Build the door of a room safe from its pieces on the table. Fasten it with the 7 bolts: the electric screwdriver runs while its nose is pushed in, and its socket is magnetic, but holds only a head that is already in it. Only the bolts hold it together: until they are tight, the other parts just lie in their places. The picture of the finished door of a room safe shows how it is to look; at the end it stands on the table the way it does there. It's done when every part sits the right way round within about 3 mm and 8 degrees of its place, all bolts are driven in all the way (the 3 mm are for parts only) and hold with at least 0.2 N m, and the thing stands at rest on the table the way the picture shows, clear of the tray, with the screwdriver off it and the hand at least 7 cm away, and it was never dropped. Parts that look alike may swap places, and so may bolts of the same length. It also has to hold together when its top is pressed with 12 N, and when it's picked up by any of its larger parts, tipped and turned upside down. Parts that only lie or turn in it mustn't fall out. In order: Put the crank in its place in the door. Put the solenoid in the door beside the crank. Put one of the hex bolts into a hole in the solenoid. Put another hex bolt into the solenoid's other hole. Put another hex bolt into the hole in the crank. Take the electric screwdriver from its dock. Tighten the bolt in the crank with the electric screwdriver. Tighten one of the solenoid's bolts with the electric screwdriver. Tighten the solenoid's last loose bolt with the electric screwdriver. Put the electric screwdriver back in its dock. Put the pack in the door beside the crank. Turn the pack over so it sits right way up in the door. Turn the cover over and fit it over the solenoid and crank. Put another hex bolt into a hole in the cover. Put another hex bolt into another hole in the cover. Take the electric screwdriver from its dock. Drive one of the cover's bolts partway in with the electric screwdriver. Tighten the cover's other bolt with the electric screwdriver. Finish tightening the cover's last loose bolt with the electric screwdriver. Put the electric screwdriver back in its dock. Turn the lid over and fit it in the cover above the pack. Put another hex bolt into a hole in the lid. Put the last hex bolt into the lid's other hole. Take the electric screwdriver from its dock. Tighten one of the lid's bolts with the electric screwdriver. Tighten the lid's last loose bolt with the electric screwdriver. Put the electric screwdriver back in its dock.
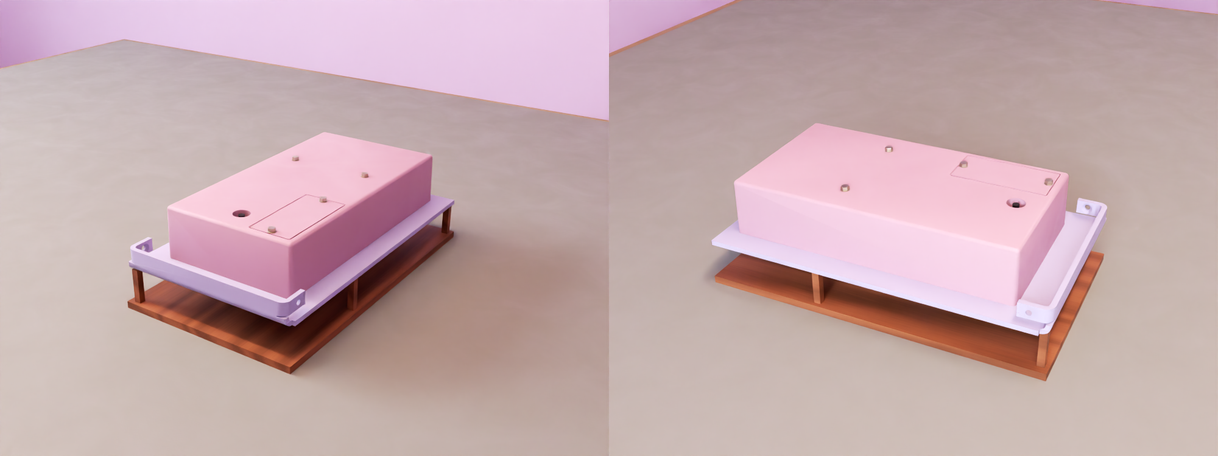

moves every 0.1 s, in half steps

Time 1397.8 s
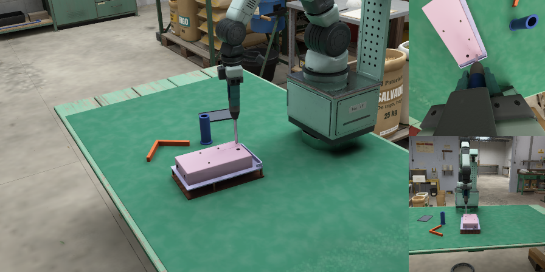C528 R512652603499600500486500599035e561532627

hold
hold
R502508502
R503510504498500502500
hold
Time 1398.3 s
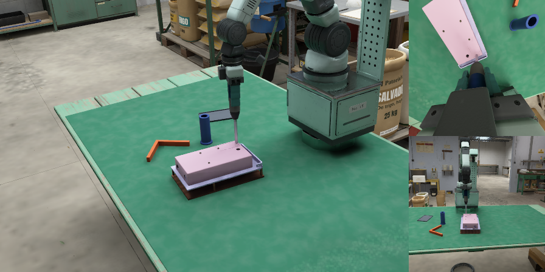C528 R513652603499600499486501599035e561532628

hold
R502508500500500500500
hold
R502510500
hold
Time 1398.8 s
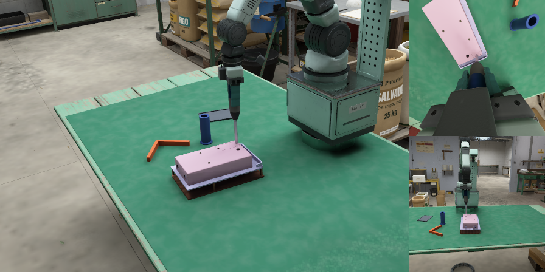C528 R513652603499600500486500599035e561532628

hold
hold
hold
hold
hold
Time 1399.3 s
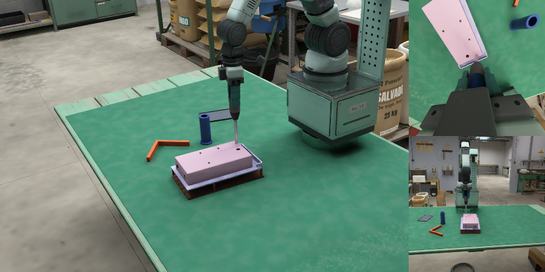C528 R513652603499600499485500599035e561532628

R502510502
hold
hold
hold
hold
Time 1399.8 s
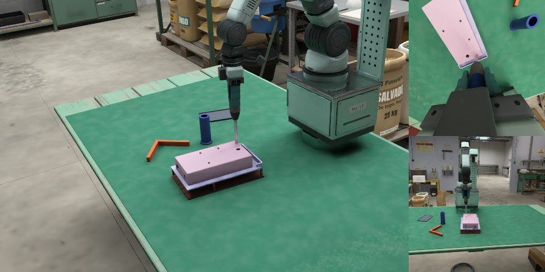C528 R513652603499600499485501599035e561532628

hold
hold
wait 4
R500510500
hold
hold
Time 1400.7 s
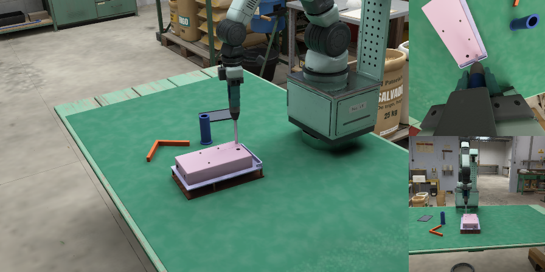C528 R512652603499600499486500599035e561532628

hold
hold
hold
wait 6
Re500502488
hold
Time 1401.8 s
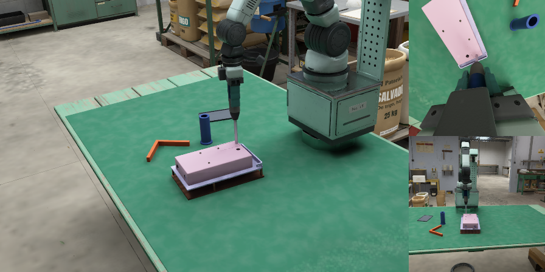C528 R512652603499600499486500599035e561532627

hold
hold
hold
hold
hold
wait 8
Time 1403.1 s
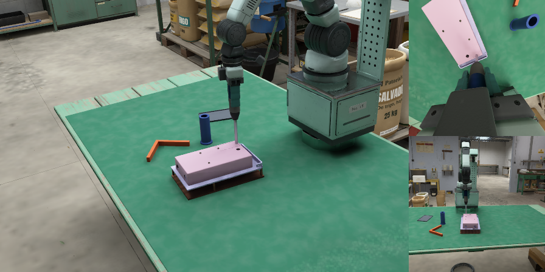C528 R512652603499600500486500599035e561532626

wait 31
R502504502
R502490502
R500476502500502500500
R492472512500512500500
R484470523500522500500
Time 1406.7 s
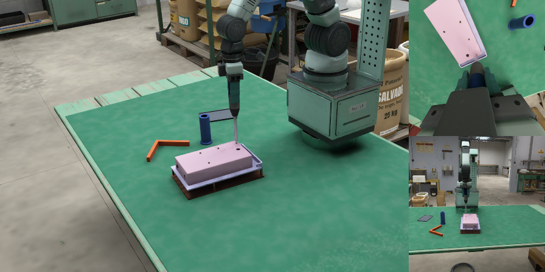C528 R512649604499600499489500599035e564531628

R477476531500530500500
R474482535500534500500
R471484540500540500500
R470482546500546500500
R466478551500550500500
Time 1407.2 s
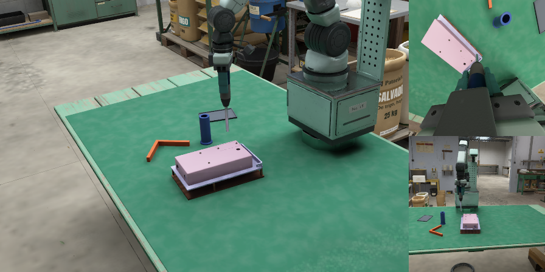C528 R505644614499600500523501597035e564530631

R462474560500554500500
R457474565500560500500
R457478567500560500500
R459478568502560500500
R463478567500558500500
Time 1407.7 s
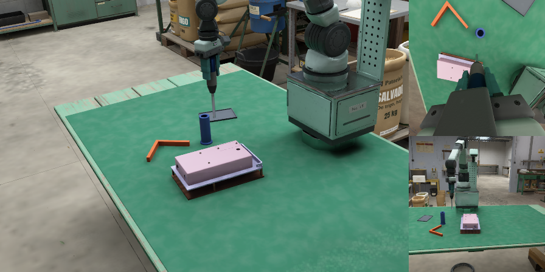C528 R494638632499600500570500571035e561531633

R467480567500556500500
R472488558500548500500
R474504549500540500500
R480526538500530500500
R486556525500520500500
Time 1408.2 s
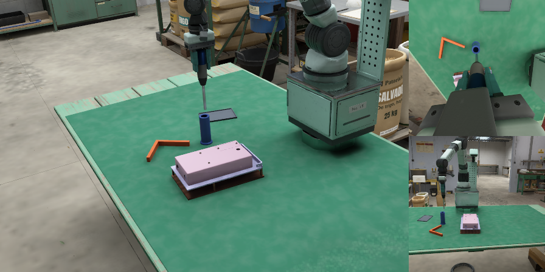C528 R487638646500600500593500536035e554534635

R492578512500510500500
R497586505
R500580500
R502572502
R502560500
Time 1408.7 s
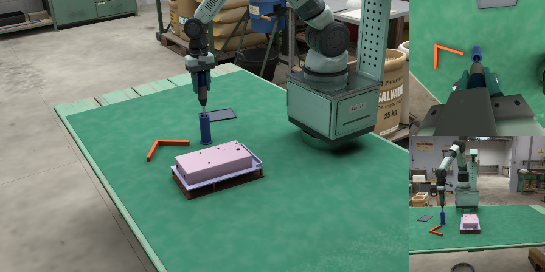C528 R486659648500600500595500532035e541542634

R502552500
R502542500
R500530500
R500520502
R500508500
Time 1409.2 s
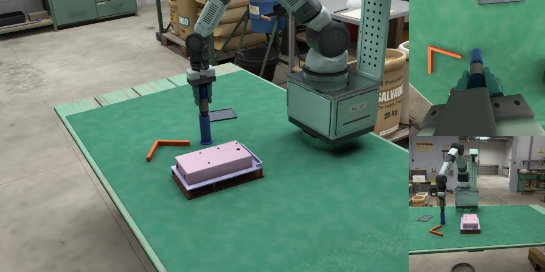C528 R486670648500600500595500532035e535547634

R502504500500500500537
hold
hold
hold
hold
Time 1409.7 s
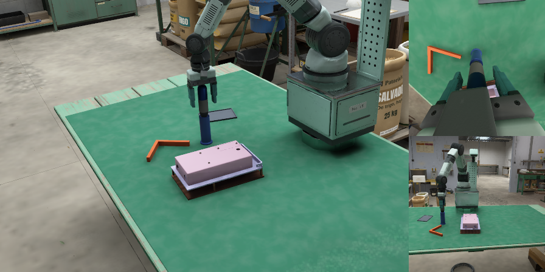C528 R486671648500600500595500532072e535548634

hold
hold
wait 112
R500494500
R498478500
R498460500
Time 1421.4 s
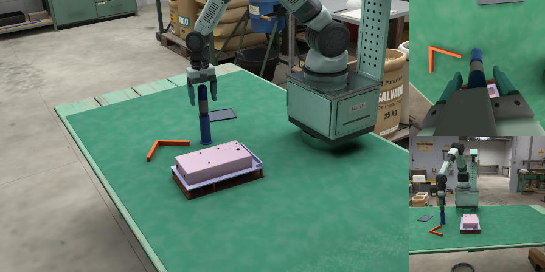C528 R486667648500600500595500532072e536547634

R500442500
R500432500
R500430498
R498438500
R498448500
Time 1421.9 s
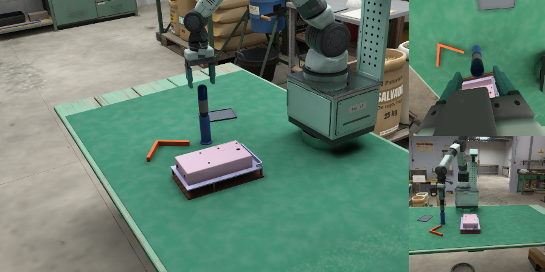C528 R486650648499600500595501532072e546539634

R498458500
R500470500
R500478500
hold
hold
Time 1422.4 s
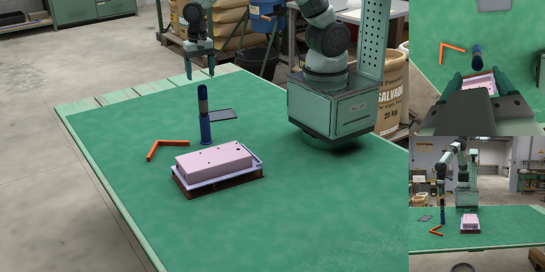C528 R486644648500600500595500532072e550537634

hold
hold
hold
hold
hold
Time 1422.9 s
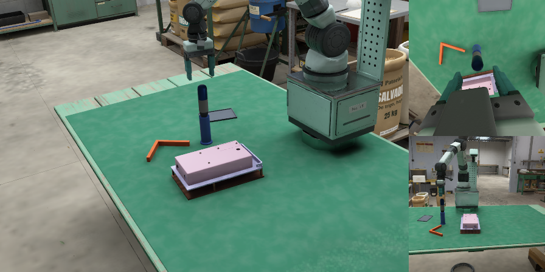C528 R486644648500600500595500532072e549537634

hold
hold
hold
hold
hold
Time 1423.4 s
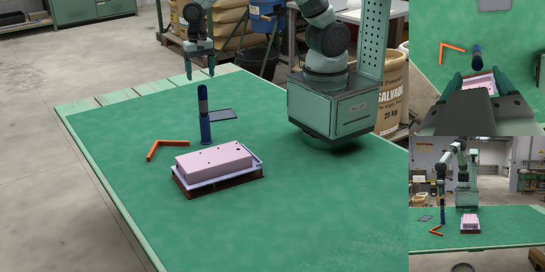C528 R486644648500600500595500532072e549537634

done
